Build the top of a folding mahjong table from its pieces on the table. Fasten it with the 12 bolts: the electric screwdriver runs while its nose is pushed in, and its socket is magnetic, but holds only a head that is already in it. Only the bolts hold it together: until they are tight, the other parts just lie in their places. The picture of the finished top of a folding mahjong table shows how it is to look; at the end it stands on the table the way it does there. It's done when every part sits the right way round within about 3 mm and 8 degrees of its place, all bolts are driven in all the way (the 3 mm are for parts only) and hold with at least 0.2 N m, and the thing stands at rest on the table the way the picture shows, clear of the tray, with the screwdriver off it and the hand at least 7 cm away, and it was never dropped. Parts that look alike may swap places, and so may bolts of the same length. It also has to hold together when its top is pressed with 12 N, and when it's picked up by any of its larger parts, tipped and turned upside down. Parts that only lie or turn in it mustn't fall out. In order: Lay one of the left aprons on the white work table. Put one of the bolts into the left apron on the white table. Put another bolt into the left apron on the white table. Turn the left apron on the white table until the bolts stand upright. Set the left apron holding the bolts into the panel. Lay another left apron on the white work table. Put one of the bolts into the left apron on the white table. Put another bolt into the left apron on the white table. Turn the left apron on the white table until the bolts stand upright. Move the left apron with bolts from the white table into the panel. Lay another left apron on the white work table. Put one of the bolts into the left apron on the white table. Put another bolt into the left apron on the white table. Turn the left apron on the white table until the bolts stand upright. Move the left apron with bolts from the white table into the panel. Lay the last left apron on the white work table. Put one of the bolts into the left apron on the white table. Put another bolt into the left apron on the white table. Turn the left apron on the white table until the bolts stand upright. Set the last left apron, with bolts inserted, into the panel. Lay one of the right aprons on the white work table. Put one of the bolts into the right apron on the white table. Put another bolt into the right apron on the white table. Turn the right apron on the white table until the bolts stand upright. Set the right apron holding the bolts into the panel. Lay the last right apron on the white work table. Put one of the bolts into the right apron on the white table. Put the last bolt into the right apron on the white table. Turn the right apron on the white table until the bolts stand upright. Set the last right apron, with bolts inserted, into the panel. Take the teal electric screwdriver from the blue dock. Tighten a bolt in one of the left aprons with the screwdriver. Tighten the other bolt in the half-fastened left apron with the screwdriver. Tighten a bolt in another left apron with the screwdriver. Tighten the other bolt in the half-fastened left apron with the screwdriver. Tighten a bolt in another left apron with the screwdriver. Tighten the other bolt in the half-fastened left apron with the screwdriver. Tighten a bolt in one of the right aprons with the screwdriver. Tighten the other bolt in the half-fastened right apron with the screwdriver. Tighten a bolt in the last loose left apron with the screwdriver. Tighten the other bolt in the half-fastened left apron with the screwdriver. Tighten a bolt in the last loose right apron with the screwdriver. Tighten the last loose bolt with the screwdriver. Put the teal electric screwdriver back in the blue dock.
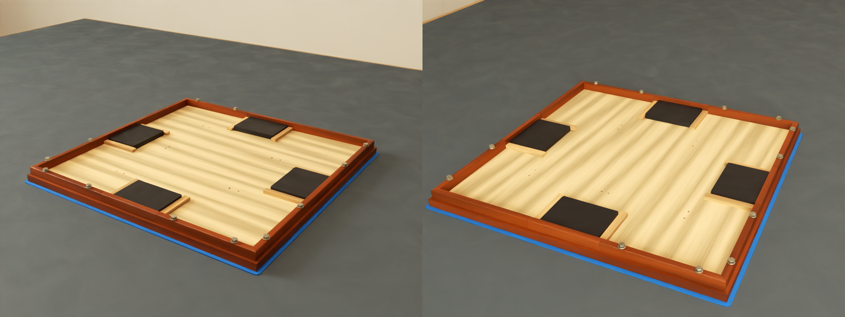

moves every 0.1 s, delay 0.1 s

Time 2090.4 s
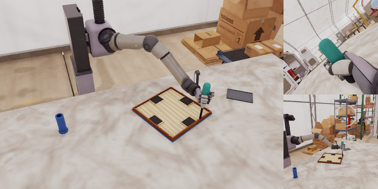C537 R591679486588490454453491412000t530549588i516528565m504526563r493523560e513643555

R498497501
R498497501
R498495501
R498493501
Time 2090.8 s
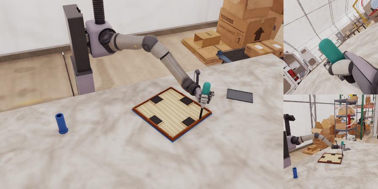C537 R591678486588490454453491412000t530549588i516528565m504526563r493523560e513642555

hold
R499493502r499512482
hold
Rm501513484
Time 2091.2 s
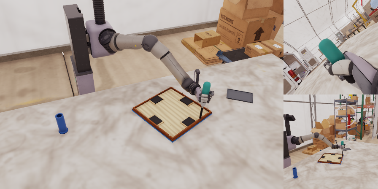C537 R591677486588489454453491412000t530549588i516528565m504526563r493523559e512640555

hold
hold
hold
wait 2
Ri501508477
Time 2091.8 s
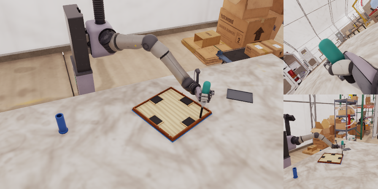C537 R591677486588490454453492412000t530549588i516528565m504526563r493523559e512640555

Rm500513484
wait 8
Rm499513484
hold
hold
hold
hold
R499498506
R499497512
R500495523500501500500m501513483
R501494533500502500500
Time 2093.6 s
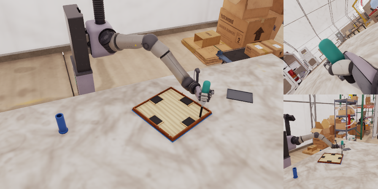C537 R591677488588490454453492412000t530549588i516528565m504526563r493523559e512640555

R502494541500502500500t499511494
R501494545500503500500r498512482
R501494545
R501494544500502501500
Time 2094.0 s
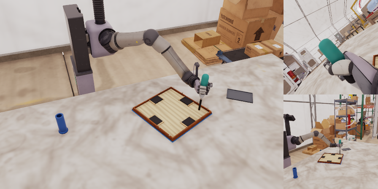C537 R592675502587489451450492414000t531549589i516528565m505526563r493522559e513635560

R502494539500502501500r499512482
R501494533m500513484
R501495524
R500496516500501500500t498512493i500508477
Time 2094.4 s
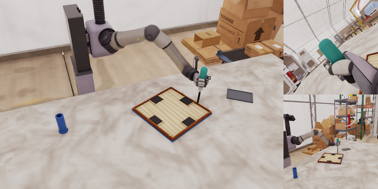C537 R592674514586490449449491415000t531549589i516528565m505526563r493522559e515631566

R499498509
hold
hold
hold
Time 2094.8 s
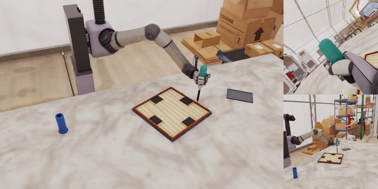C537 R592674517585489449448491415000t531549589i516528565m505526563r493523559e515631568

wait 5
Rr500512483
hold
hold
hold
Rm499514484
hold
hold
Rr499512483
hold
hold
Rt498512493m500514484
hold
hold
Rm501514485
hold
hold
R499498501
R500499501
R502501500
R503502500i501508477m500513484
R502502500r498512483
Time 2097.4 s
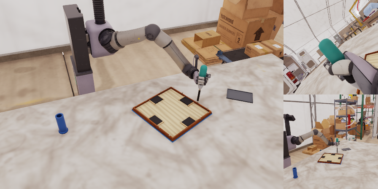C537 R593674517585489449448491415000t530549589i516528565m505526563r493523559e515631568

R501501501
R500500501
R499500501
hold
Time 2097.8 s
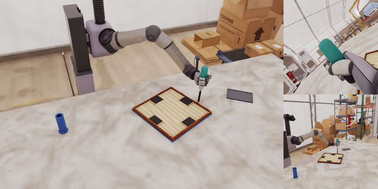C537 R594675517585489449448491415000t530549589i516528565m505526563r492523559e516633568

hold
hold
R499499501r499513483
Rm499513484
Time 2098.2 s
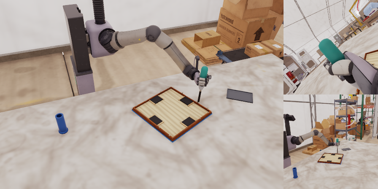C537 R594675517585489449448491415000t530549589i516528565m505526563r492523559e516633568

hold
hold
hold
Rr499512483
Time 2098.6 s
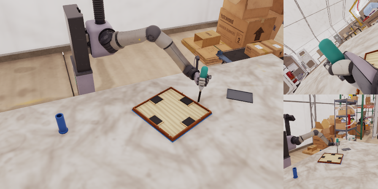C537 R594675517585490449448491415000t530549589i516528565m504526563r493523559e516633568

R498499501m500513484
hold
R497499500
R497499500i500508477
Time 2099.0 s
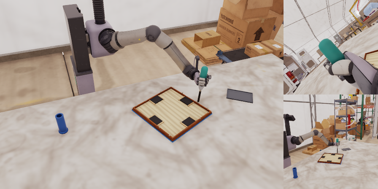C537 R593676517585490449448491415000t530549589i516528565m504526563r493523559e516633568

R497499500
R497498501r500513483
R497498502m501513484
hold
